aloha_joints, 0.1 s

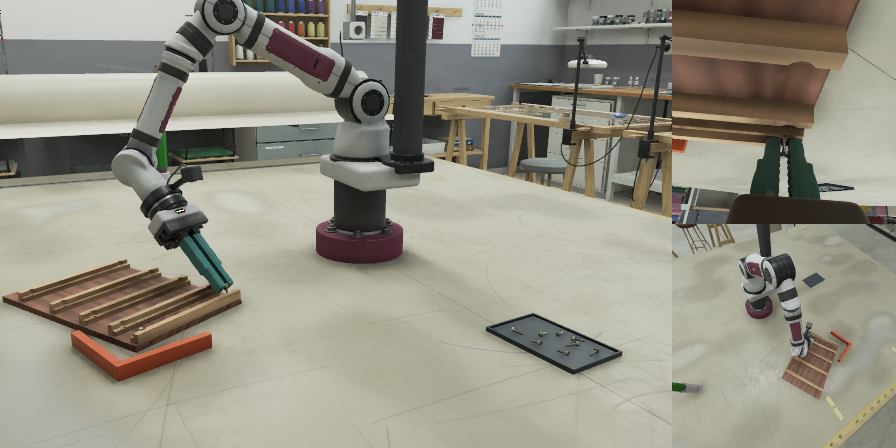R joints 1 55 99 24 76 4, 322 151 36, -37 64 -67, -86 -50 0, 6. Camera 574 1058 379, -43 -87 -26, -90 44 0
[0.010, 0.958, 1.728, 0.416, 1.319, 0.065, 0.07]

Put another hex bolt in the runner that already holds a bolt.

[0.010, 0.964, 1.725, 0.417, 1.318, 0.064, 0.00]
